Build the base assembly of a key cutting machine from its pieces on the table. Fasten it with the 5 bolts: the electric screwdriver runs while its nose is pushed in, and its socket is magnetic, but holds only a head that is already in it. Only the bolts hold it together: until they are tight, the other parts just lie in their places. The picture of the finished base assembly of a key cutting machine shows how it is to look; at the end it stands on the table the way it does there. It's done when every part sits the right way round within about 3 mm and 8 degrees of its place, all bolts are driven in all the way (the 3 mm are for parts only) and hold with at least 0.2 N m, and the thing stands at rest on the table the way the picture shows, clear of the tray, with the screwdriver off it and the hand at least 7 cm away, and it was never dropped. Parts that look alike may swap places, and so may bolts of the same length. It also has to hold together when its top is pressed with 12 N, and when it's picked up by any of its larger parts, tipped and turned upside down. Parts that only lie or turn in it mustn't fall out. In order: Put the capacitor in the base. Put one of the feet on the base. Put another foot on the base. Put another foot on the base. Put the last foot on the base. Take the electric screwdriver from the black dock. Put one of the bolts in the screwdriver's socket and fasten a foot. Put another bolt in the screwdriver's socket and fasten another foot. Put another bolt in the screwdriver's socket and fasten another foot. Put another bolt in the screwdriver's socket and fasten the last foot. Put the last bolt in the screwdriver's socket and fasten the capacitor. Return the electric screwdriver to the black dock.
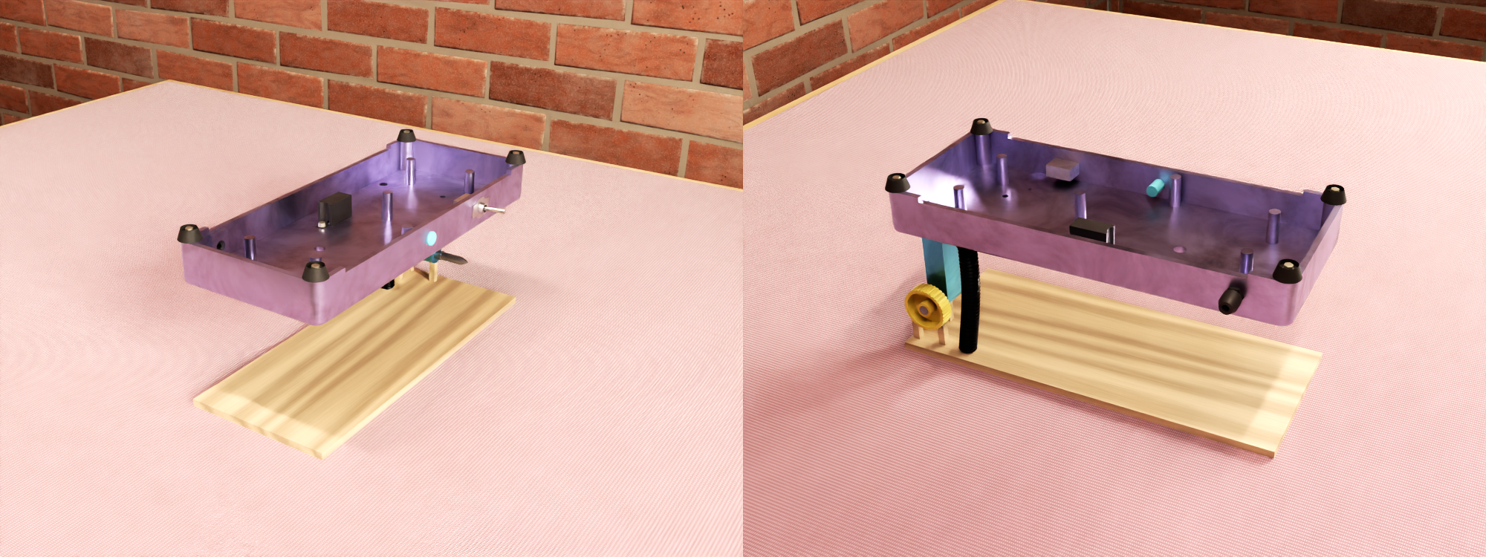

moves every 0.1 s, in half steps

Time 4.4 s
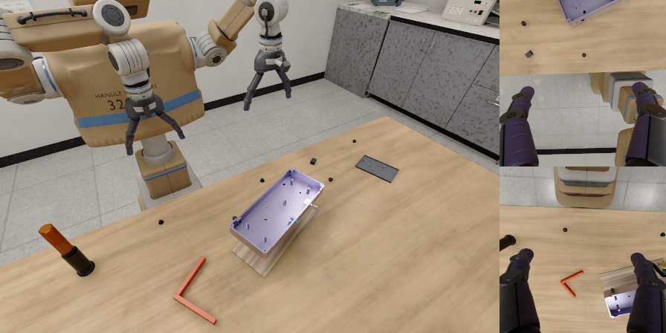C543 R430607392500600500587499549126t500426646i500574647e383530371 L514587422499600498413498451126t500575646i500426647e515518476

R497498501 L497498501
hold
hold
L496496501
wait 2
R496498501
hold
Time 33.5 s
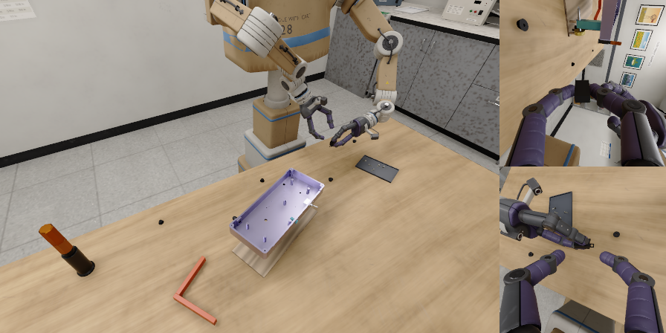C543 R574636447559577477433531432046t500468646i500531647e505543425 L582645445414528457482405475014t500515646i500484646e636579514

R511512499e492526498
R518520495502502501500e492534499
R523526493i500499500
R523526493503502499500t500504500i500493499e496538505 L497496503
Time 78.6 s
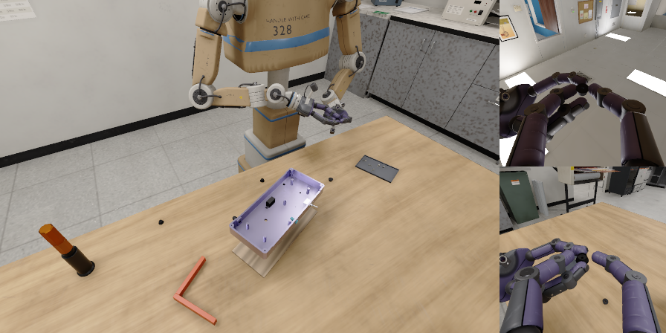C543 R579620445591531474473499404021t500481646i500519646e455606467 L578623447476470408597503474014t500515647i500485648e618606546

Rt500504500i500496500
Rt500504500i500496500
Rt500504500i500496500
Rt500504500i500496500
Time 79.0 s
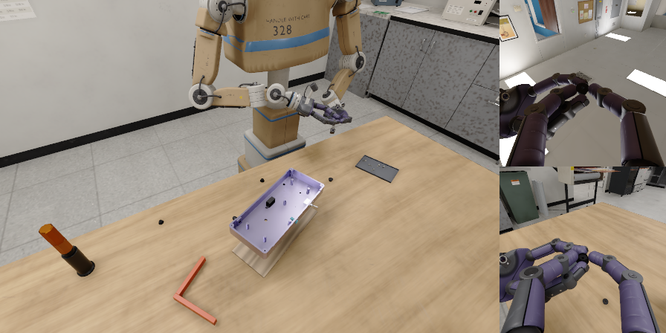C543 R579620445591531474473499404012t500486646i500515646e455606467 L578623447476470408597503474014t500515647i500485648e618606546

Rt500499500i500495500
Rt500502499i500497499
Ri500497498
Rt500505499i500497499
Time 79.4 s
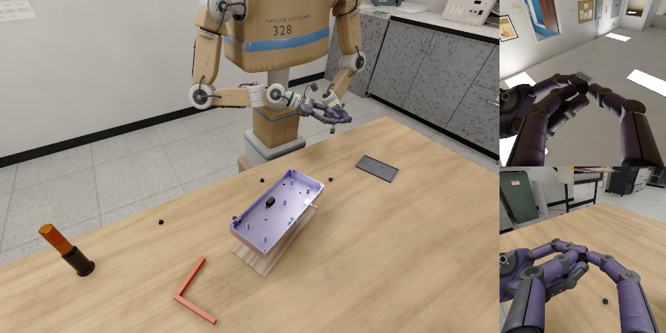C543 R579619445591531474473499404010t500486646i500513646e455606467 L578623447476470408597503474014t500515647i500485647e618606546

Ri500497499
hold
Ri500496499
hold
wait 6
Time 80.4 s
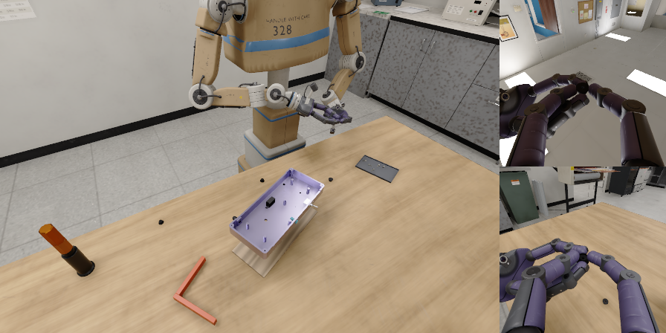C543 R579619445591531474473499404010t500487646i500513647e455606467 L578623447476470408597503474013t500515647i500485647e618606546

Lt500498500i500503499
Lt500499500i500501500
Lt500502500i500498500
Lt500504500i500496500
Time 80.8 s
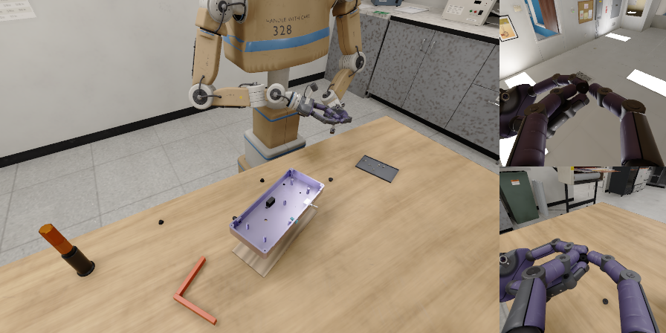C543 R579619445591531474473499404010t500488646i500513647e455606467 L578623447476470408597503474015t500516647i500485648e618606546

Ri500495498
Lt500502500
Rt500502499 Lt500500499i500499499
Lt500499499i500500499
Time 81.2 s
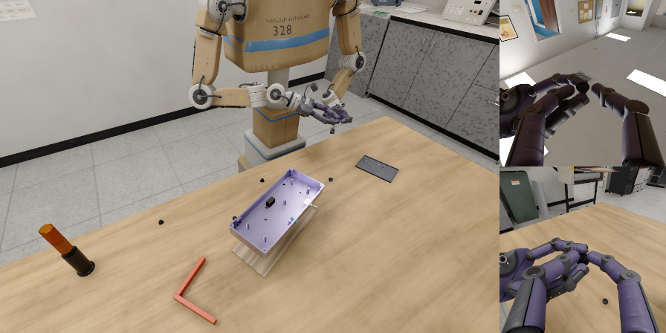C543 R579620445591531474473499404009t500488646i500513647e455606467 L578623447476470408597503474021t500519647i500482647e618606546

Lt500502499i500498499
Rt500503499i500496499
Lt500502500
hold
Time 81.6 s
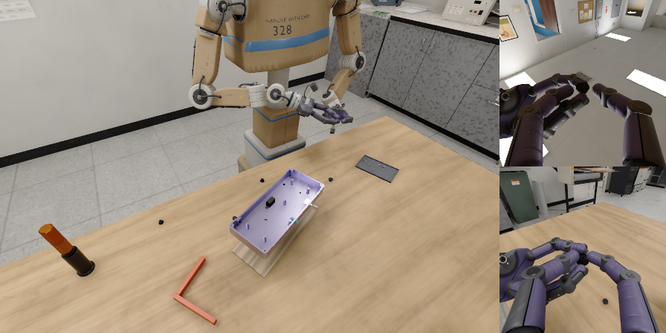C543 R579620445591531474473499404009t500487646i500513647e455606467 L578623447476470408597503474024t500521646i500480646e618606546

L499498502t500503500i500497500
L501502504i500497500
L503508511t500505500i500495500
L505516523
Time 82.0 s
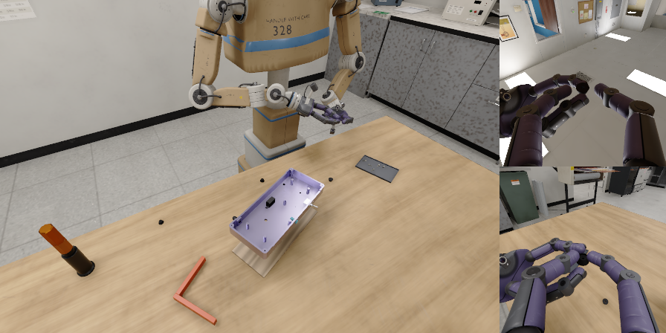C543 R579620445591531474473499404009t500487646i500513647e455606467 L578624448476469408597503474031t500524646i500477646e617607547

L507524532i500497500
L508526540
Ri500496498 L510524541
L507518530
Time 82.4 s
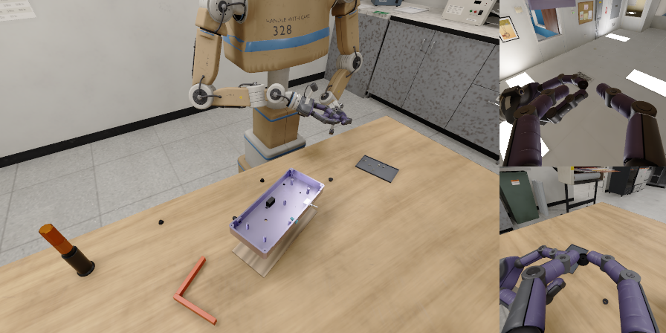C543 R579620445591531474473499404009t500487646i500513647e455606467 L580629455476470408597503474036t500526646i500474646e616608551

R499498502 L505510518
hold
hold
hold
hold
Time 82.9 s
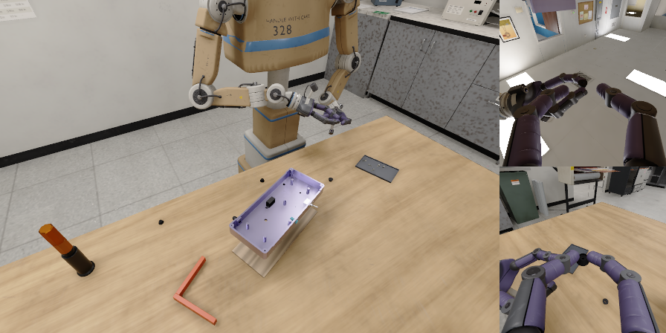C543 R579620445591531474473499404009t500487646i500513646e455606467 L581631457476470408597503474036t500526646i500474647e615608553

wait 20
R496498499i500497499 L501498503499500502500
R493500489500502500500t500502499i500498500 L503498505504504508500
R488502473 L508496509511508518500
R479508449500502500500 L518496514519514538500e541486515
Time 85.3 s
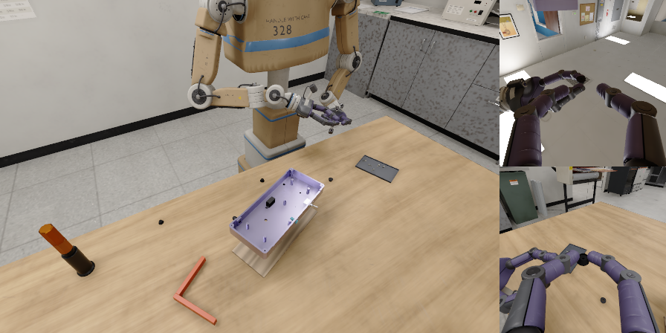C543 R578620442591531473472499404010t500488646i500514647e454605466 L582631458476471407595510472036t500526646i500474647e617608554

R472512430499502502500 L529498520526520555500
R468512416499504502500t500501500 L534498526533522565500
R468512410 L533496528537522569500
R465514407500504500500i500498499 L534496526538522571500
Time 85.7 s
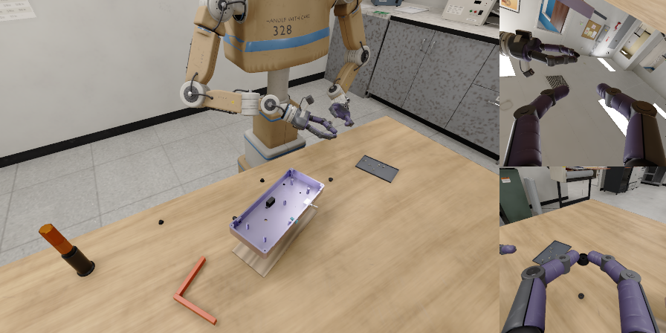C543 R572623425590532471470498405010t500487646i500514647e450600458 L588630462472482406576556467036t500526646i500474647e628603561

R464516404499504502500e490472461 L536496526540520572500t500501500i500499500
R464514409499504502500 L538496527541516574500
R463514406499506502500 L539494529544514577500
R463514406 L538496527544512577500
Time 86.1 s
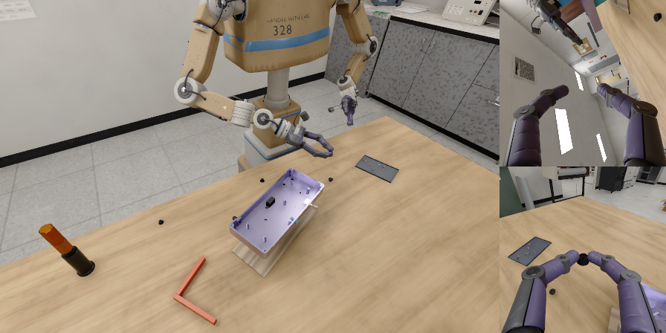C543 R564627405589532468467498406010t500487646i500514647e448595451 L596629467467495406532593484037t500527646i500473647e638596569

R464516409499504502500 L538494527543508575500
R468518422499504502500 L536496524544506573500e537460522
R475522440 L536496526544502573500
R484526459 L536496526547500576500
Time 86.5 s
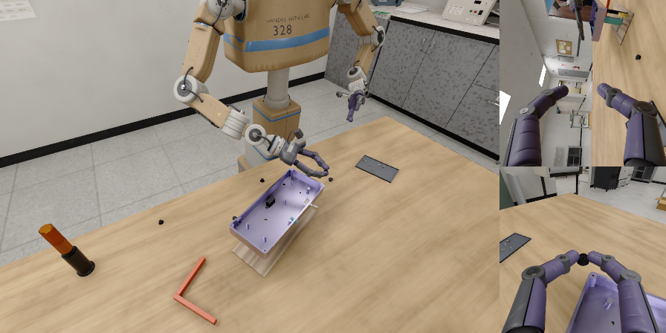C543 R558632388588533466465498406010t500487646i500514647e450592445 L604629472463507407479597515038t500527646i500473647e646587575

R490526478499502502500 L537498529548496579500t500501500i500499500
R494520492 L538498527549494577500
R498510499 L536498526546492572500
L534496524545490569500
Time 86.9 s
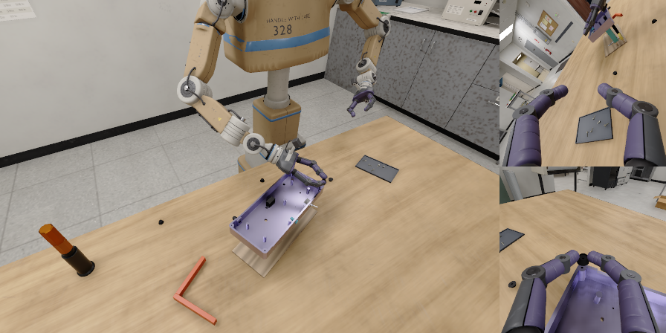C543 R557636385588534466465497407010t500487646i500514647e453592445 L613629477460518410434562542039t500528646i500473647e651579580

L532494523546488567500
L531494522545486563500
L527496521541486555500e520462504
L518498514528490538500
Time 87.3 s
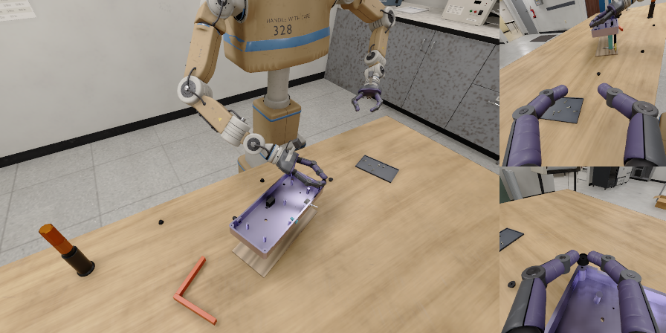C543 R557636385588534466464497407010t500487646i500514647e453592445 L620629481458528414412512547039t500528646i500472647e655570583

L510498507516494522500
L504498506
hold
L497498501500500500500
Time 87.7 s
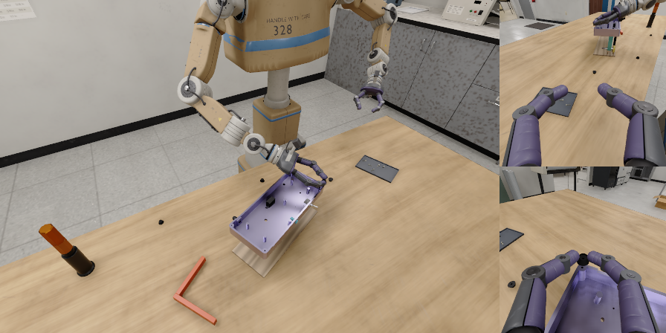C543 R557636385588534466464497407010t500487646i500514647e453592445 L622629482457530415411499545039t500528646i500472647e656568583

hold
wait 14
R497498501
R497502501
R497506501
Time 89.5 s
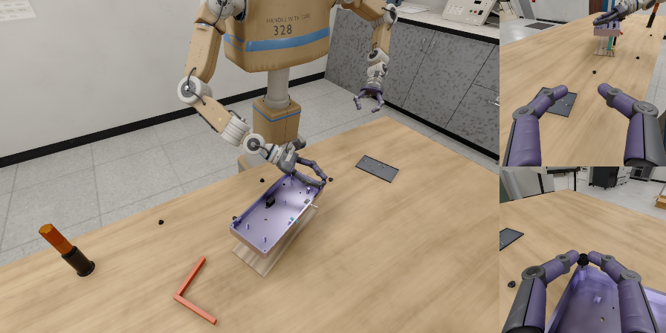C543 R557637385588534466464497407010t500487646i500514647e453592445 L621629482457530415411499545039t500528646i500472647e656569583

R499510504
R499512504
R497510501
R497508501
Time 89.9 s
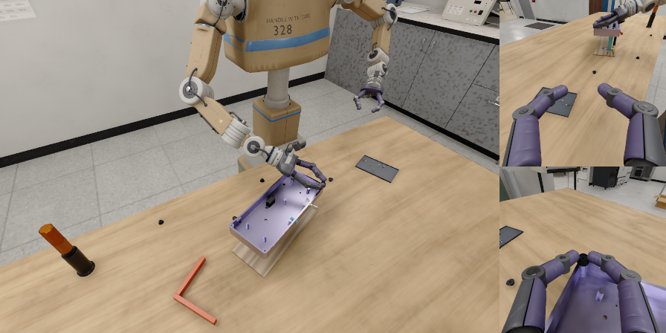C543 R557639385588534466464497407010t500487646i500514647e454593445 L621630482457530415411499545039t500528646i500472647e656569583

R497504501
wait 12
Rt500501500i500499500
Rt500501500i500499500
Rt500498500i500502500
Rt500496500i500504500
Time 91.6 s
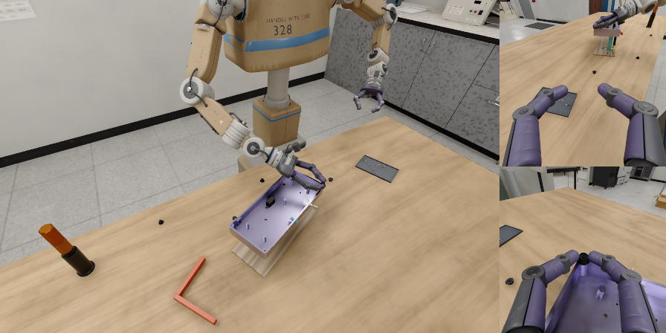C543 R557640385588534466464497407012t500486646i500515647e455593445 L621630482457530415411499545039t500528646i500472647e656569583

hold
R497498501t500496500
Rt500498500i500500499
Ri500499500
Rt500498500i500501500
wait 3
R499496502t500498500i500502500
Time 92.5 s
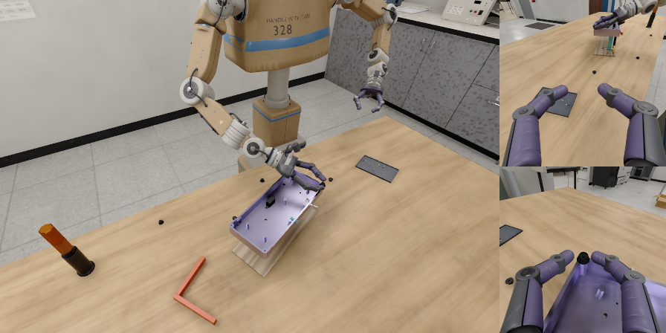C543 R557640385588534466464497407022t500480647i500519647e455593446 L621630482457530415411499545039t500528646i500472647e656569583

R499492502
R499486502t500497500i500503500
R497476501
R497474501i500503500
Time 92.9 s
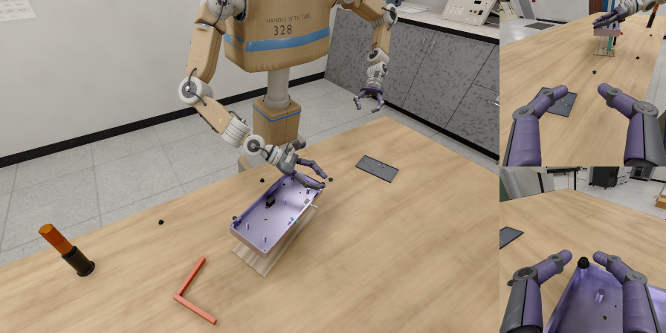C543 R557637386588534466464497407028t500477647i500522647e454593445 L621629482457530415411499545039t500528646i500472647e656569583

R497476501e490492493
R497482501
hold
L499496502
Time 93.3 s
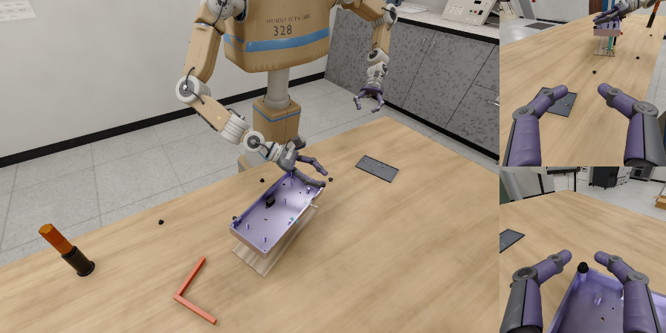C543 R557635386588534466464497407030t500477647i500523647e452592444 L621629482457530415411499545039t500528646i500472647e656569583

hold
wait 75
R495498503
R489498509
R474496521
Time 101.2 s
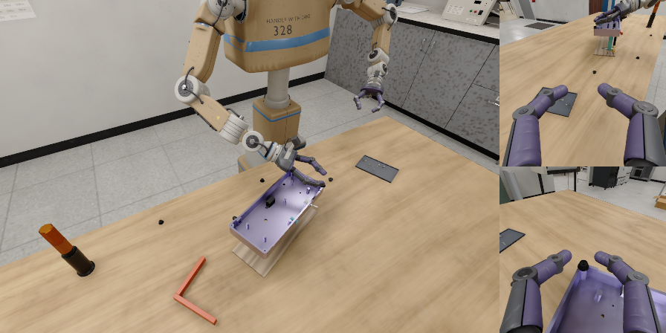C543 R555635387588534465464497407030t500477647i500523647e451592445 L622629482457530415411499545039t500528646i500472647e656569583

R454498538501498498500
R436498549t500499500
R427496556499496497500
R423496563499496497500e422472534
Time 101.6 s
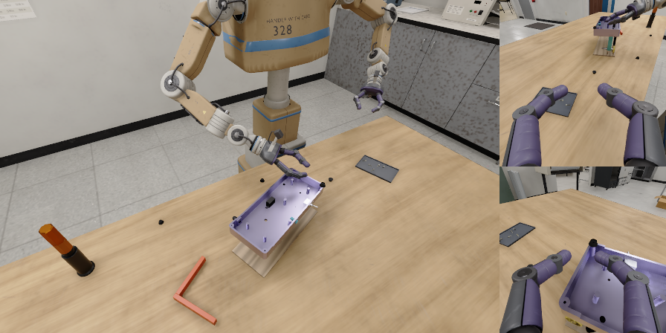C543 R542635397588533467466497406031t500476647i500523647e438590451 L621629482457530415411499545039t500528646i500472647e656568583

R420496566501496496500
R420500566501496496500
R423508563
R428522559499496497500
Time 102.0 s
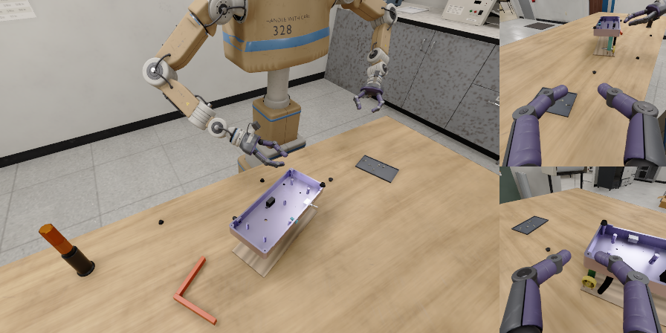C543 R526636411589532469468498405031t500476647i500523647e423582459 L621629482457530415411499545039t500528646i500472647e656569583

R437542551499496497500
R443562547501496498500
R449576542501496498500
R454578538501496498500
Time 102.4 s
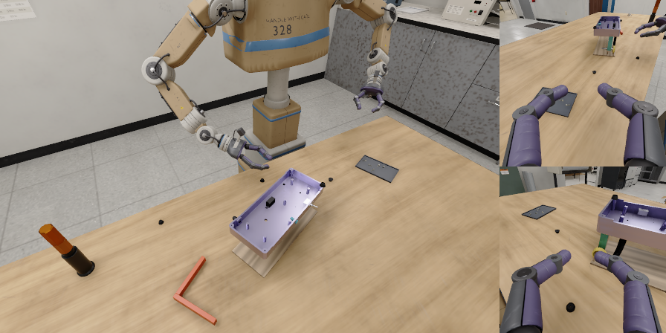C543 R515649420591531472471499404031t500476647i500523647e420583465 L621629482457530415411499545039t500528646i500472647e656569583

R457576535
R465562529500498500500
R476544522500498500500
R486524512
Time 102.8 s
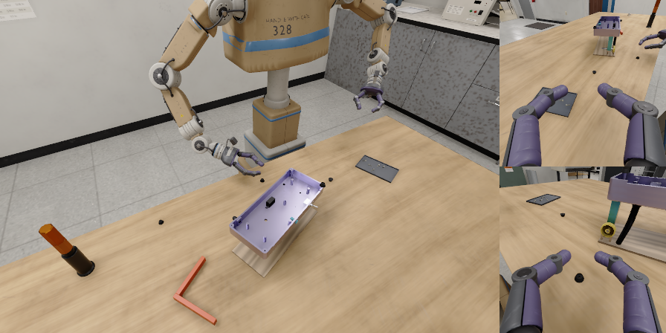C543 R509661425591530473472499404031t500476647i500523647e423588469 L621629482457530415411499545039t500528646i500472647e656569583

R492510506
R497500503
hold
hold
hold
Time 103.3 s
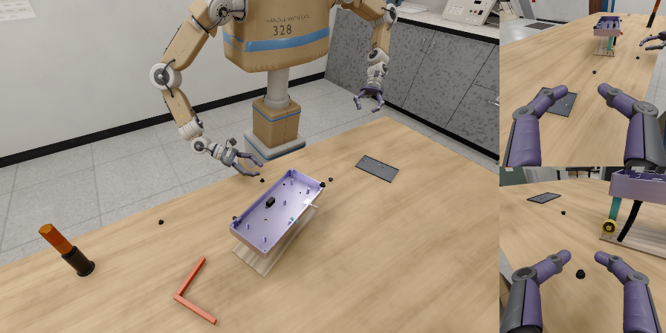C543 R508662426591531473472499404031t500476647i500523647e424589470 L621629482457530415411499545039t500528646i500472647e656569583

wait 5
R499500502
R502506501
R504516499
R509532499
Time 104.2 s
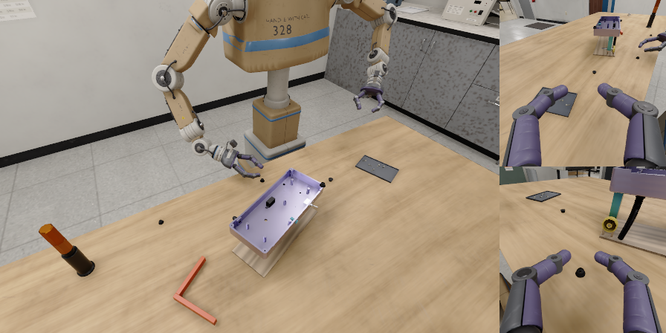C543 R509664425591531473472499404031t500476647i500523647e425590469 L621629482457530415411499545039t500528646i500472647e656569583

R513544500
R512544502
R508536502
R504522501
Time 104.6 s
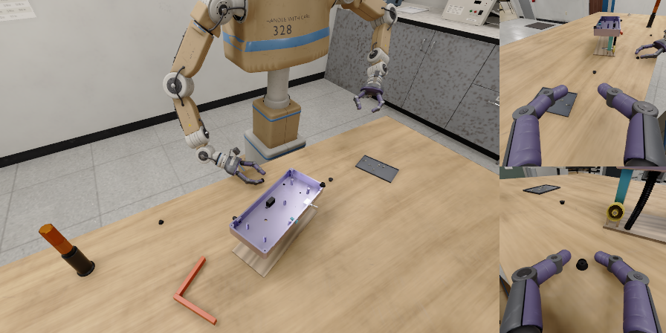C543 R511673425591530473472499404031t500476647i500523647e434597469 L622629482457530415411499545039t500528646i500472647e656569583

R502512501
hold
R497500501
R497498501
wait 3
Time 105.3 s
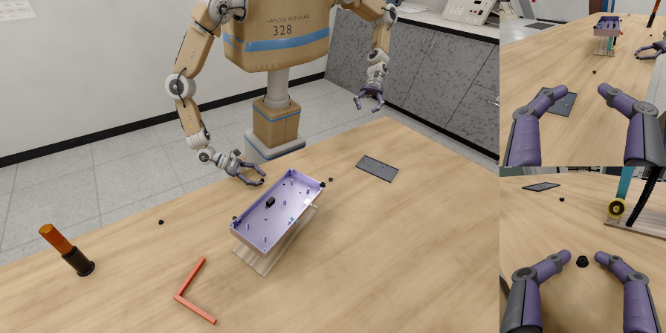C543 R511674425591531473472499404031t500476647i500523647e435598469 L621629482457530415411499545039t500528646i500472647e656569583

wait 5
R500500500
R500502500
R499504502
R497504501
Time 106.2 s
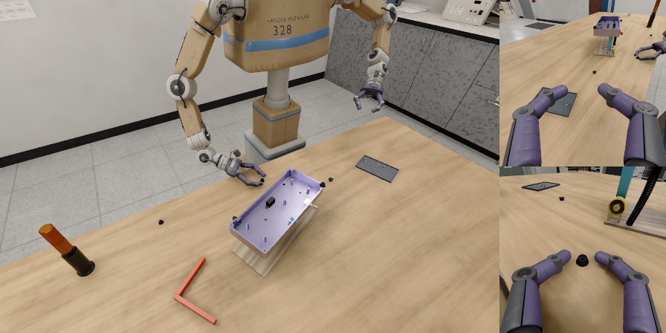C543 R511675425591531473472499404031t500476647i500523647e436598469 L621629482457530415411499545039t500528646i500472647e656569583

R497506501
R497506501
R499504502
R499498502t500499499
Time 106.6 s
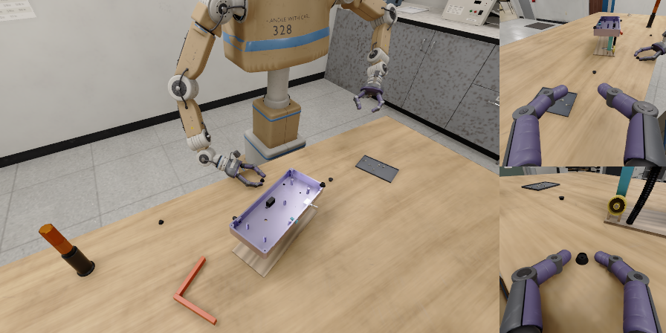C543 R511676425591530473472499404031t500476646i500523647e438599468 L622629482457530415411499545039t500528646i500472647e656569583

hold
Ri500501499
Rt500499500
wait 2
Rt500502500i500496500
Rt500506499i500490498
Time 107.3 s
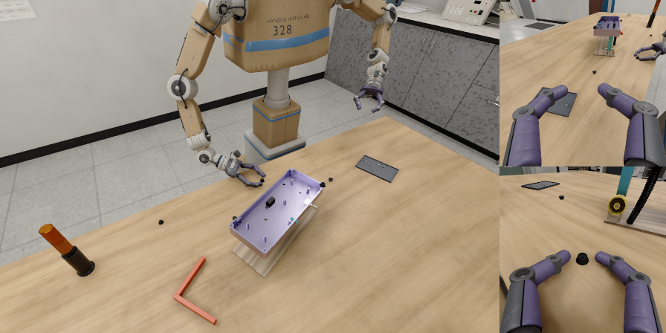C543 R511676425591531473472499404031t500476645i500524646e437599468 L621629482457530415411499545039t500528646i500472647e656569583

Rt500510497i500485495
Rt500508498i500488497
Rt500504499i500495499
Rt500499501i500503502
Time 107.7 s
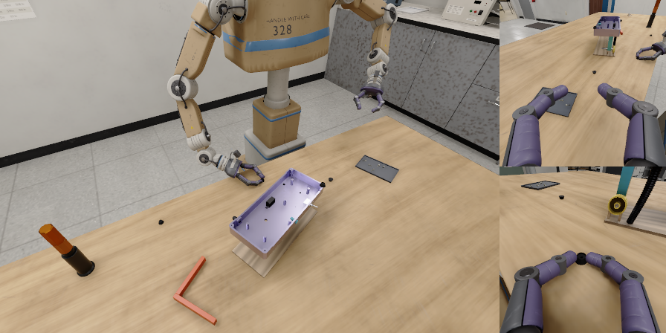C543 R511676425591531473472499404011t500484644i500511643e437599468 L621629482457530415411499545039t500528646i500472647e656569583

Ri500504502
Rt500499501i500503502
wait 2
Ri500499500
Rt500500501
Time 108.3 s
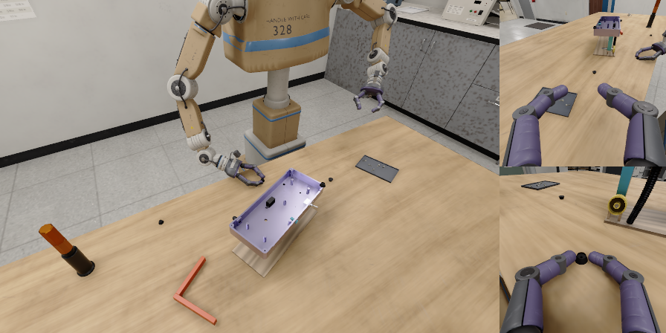C543 R511676425591531473472499404015t500483645i500515645e437599468 L621629482457530415411499545039t500528646i500472647e656569583

hold
Rt500501500i500499500
hold
Rt500501500i500499500
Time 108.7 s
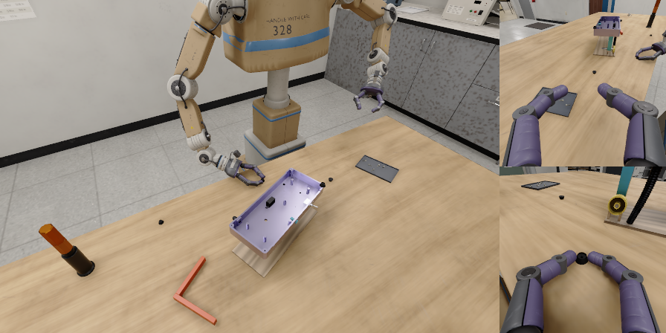C543 R511676425591531473472499404014t500484645i500514645e437599468 L621629482457530415411499545039t500528646i500472647e656569583

Rt500501500i500499500
hold
Rt500501500i500499500
hold
hold
Rt500502500i500499500
hold
Ri500498500
hold
hold
Rt500502499i500498499
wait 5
Rt500502500
